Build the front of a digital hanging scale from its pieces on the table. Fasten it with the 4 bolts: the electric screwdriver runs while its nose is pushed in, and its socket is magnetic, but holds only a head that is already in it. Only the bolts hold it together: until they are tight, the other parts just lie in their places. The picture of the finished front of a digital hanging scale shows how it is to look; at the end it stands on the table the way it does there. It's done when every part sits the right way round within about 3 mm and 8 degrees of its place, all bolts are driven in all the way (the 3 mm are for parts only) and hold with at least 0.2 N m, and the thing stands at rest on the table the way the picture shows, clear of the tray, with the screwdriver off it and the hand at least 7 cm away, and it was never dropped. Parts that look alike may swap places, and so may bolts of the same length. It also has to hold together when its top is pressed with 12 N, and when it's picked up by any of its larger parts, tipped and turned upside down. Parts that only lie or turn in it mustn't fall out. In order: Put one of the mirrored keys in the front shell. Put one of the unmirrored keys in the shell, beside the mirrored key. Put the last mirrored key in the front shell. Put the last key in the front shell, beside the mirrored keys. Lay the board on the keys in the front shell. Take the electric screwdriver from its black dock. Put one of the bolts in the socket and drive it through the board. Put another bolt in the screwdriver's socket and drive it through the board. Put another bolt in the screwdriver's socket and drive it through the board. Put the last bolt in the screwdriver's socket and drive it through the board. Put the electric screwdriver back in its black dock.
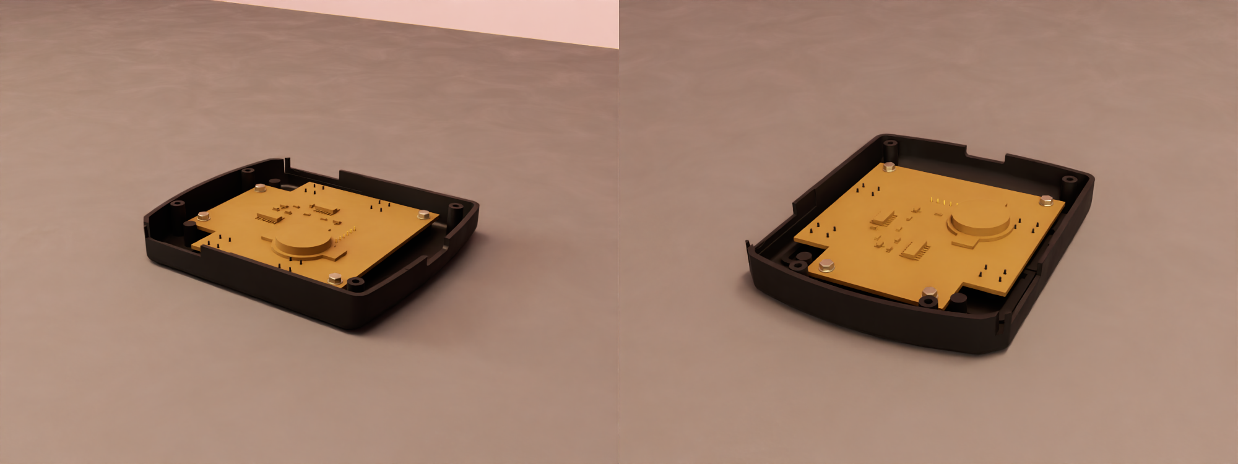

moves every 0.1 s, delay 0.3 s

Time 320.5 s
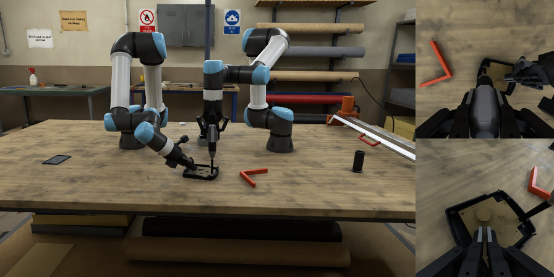C516 R485614537563567540567479429004 L505577529500600501400500503031

hold
hold
L500506500
hold
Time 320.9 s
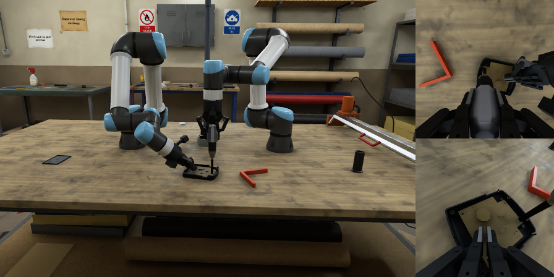C516 R485614537563567540567479429004 L505577529500600500400500503031

hold
hold
hold
hold
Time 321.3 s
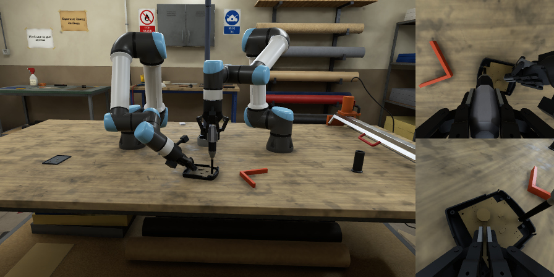C516 R485614537563567540567479429004 L505577529500600501400500503031

hold
hold
hold
hold
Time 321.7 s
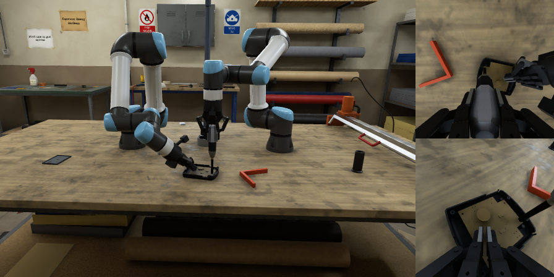C516 R485614537563567540567479429004 L505577529500600500400500503031

hold
hold
hold
hold
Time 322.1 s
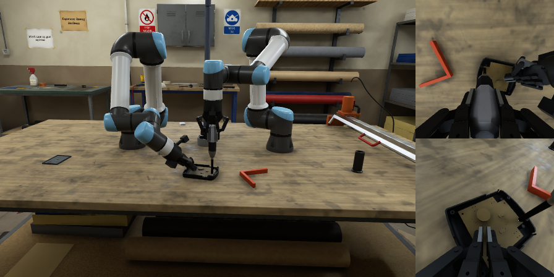C516 R485614537563567540567479429004 L505577529500600500400500503031

hold
hold
hold
hold
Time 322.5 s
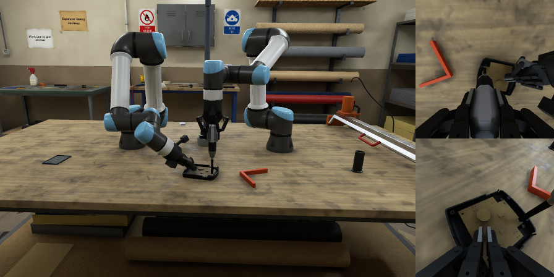C516 R485614537563567540567479429004 L505577529500600500400500503031

L500505501
hold
hold
L500506500
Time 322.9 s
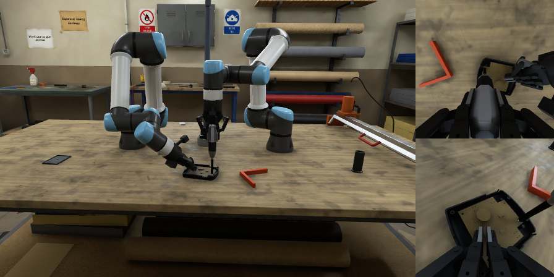C516 R485614537563567540567479429004 L505577529500600500400500503031

hold
hold
hold
hold
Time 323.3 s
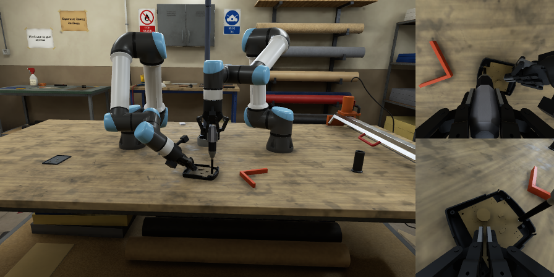C516 R485614537563567540567479429004 L505577529500600500400500503031

L500505501
hold
hold
L500506500
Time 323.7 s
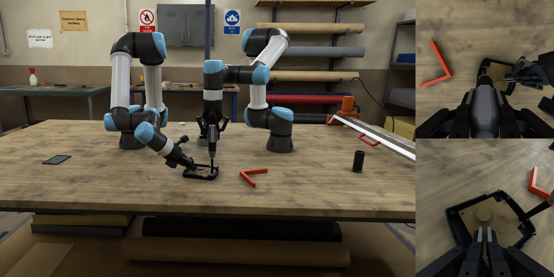C516 R485614537563567540567479429004 L505577529500600500400500503031

hold
hold
L500505501
hold
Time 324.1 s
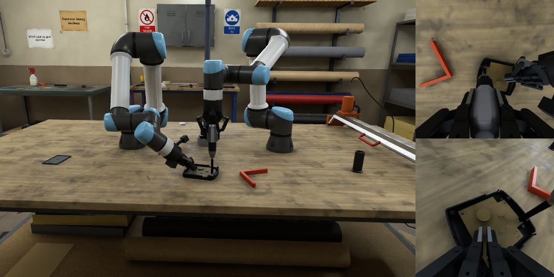C516 R485614537563567540567479429004 L505577529500600500400500503031

hold
hold
hold
hold
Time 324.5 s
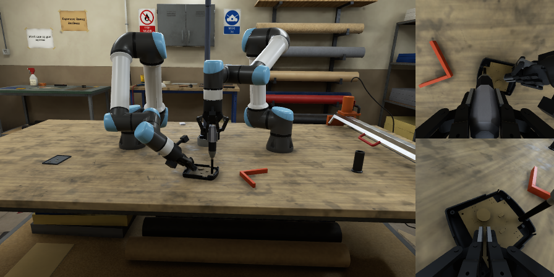C516 R485614537563567540567479429004 L505577529500600500400500503031

hold
hold
hold
hold
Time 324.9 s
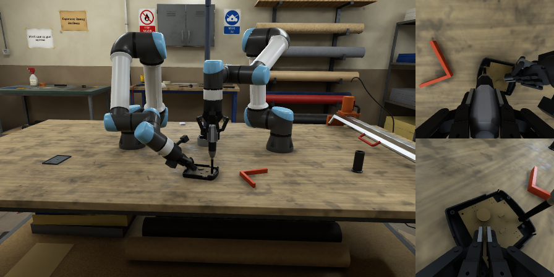C516 R485614537563567540567479429004 L505577529500600500400500503031

hold
hold
hold
hold
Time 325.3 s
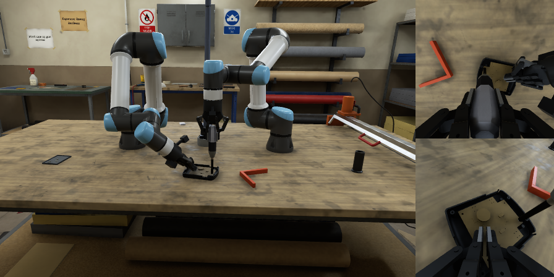C516 R485614537563567540567479429004 L505577529500600500400500503031

hold
hold
hold
hold
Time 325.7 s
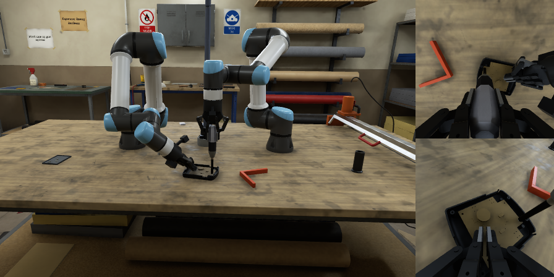C516 R485614537563567540567479429004 L505577529500600500400500503031

hold
hold
hold
hold
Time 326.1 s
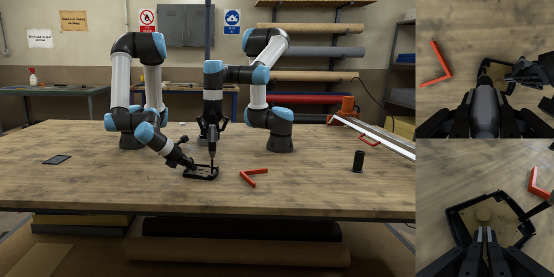C516 R485614537563567540567479429004 L505577529500600500400500503031

hold
hold
hold
hold
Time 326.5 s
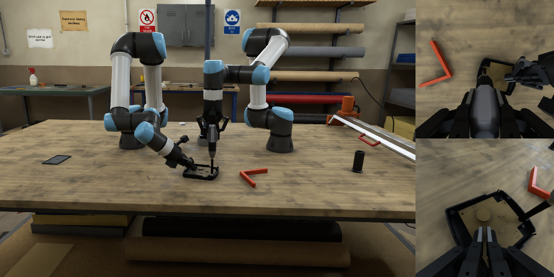C516 R485614537563567540567479429004 L505577529500600500400500503031

hold
hold
hold
hold
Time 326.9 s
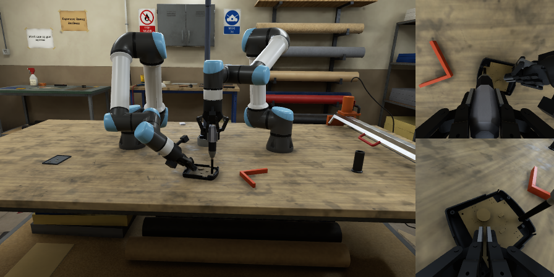C516 R485614537563567540567479429004 L505577529500600500400500503031

hold
hold
hold
hold
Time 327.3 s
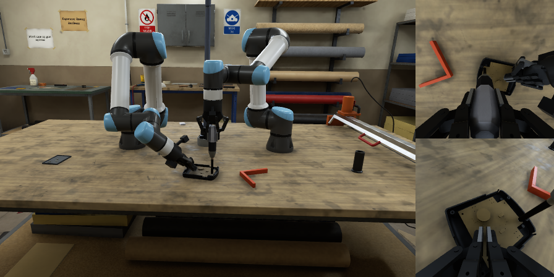C516 R485614537563567540567479429004 L505577529500600500400500503031

hold
hold
hold
hold
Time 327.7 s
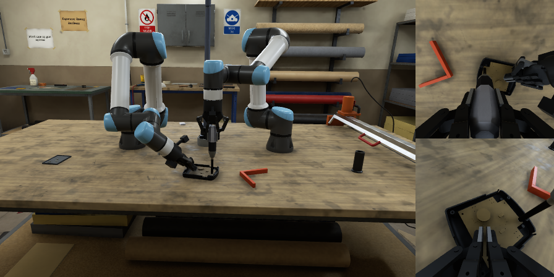C516 R485614537563567540567479429004 L505577529500600500400500503031

hold
hold
hold
hold
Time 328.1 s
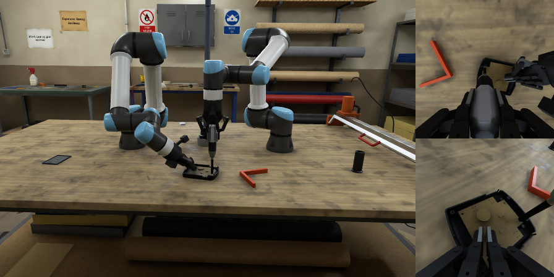C516 R485614537563567540567479429004 L505577529500600500400500503031

hold
hold
hold
hold
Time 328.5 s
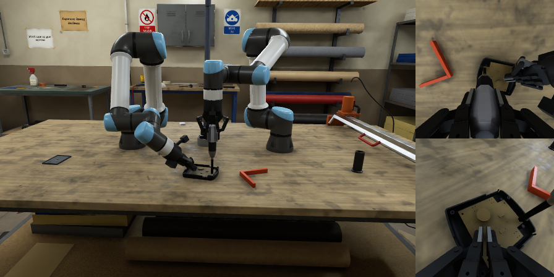C516 R485614537563567540567479429004 L505577529500600500400500503031

hold
hold
hold
hold
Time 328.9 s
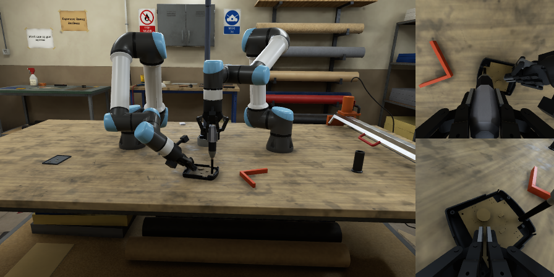C516 R485614537563567540567479429004 L505577529500600500400500503031

hold
hold
hold
hold
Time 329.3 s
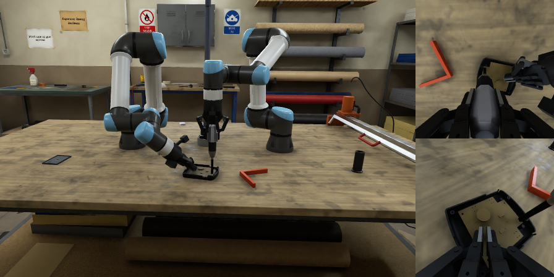C516 R485614537563567540567479429004 L505577529500600500400500503031

hold
hold
hold
hold
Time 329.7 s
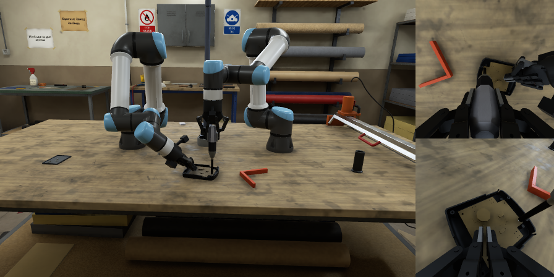C516 R485614537563567540567479429004 L505577529500600500400500503031

hold
hold
hold
hold
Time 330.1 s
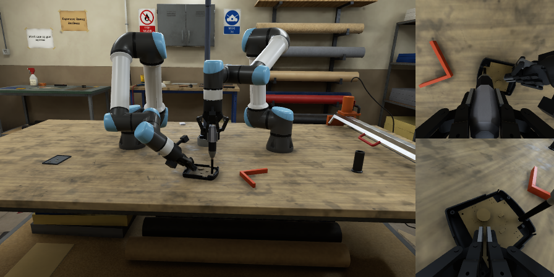C516 R485614537563567540567479429004 L505577529500600500400500503031

hold
hold
hold
hold
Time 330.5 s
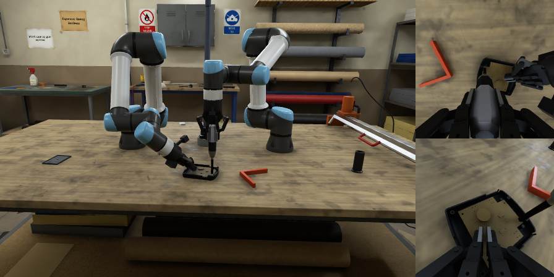C516 R485614537563567540567479429004 L505577529500600500400500503031

hold
hold
hold
hold
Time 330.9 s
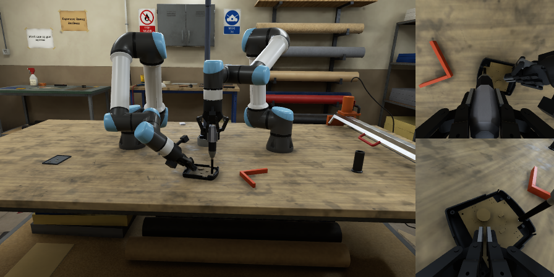C516 R485614537563567540567479429004 L505577529500600500400500503031

hold
hold
hold
hold
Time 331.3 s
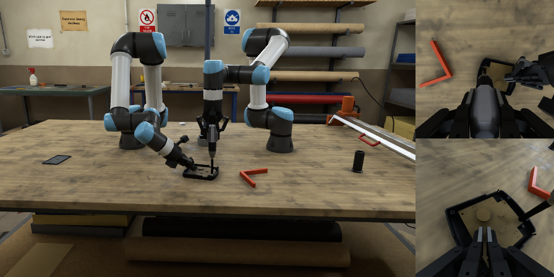C516 R485614537563567540567479429004 L505577529500600500400500503031

hold
hold
hold
hold
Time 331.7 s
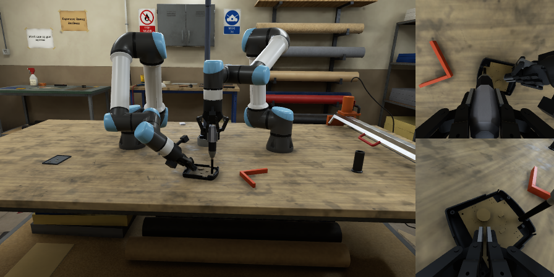C516 R485614537563567540567479429004 L505577529500600500400500503031

hold
hold
hold
hold
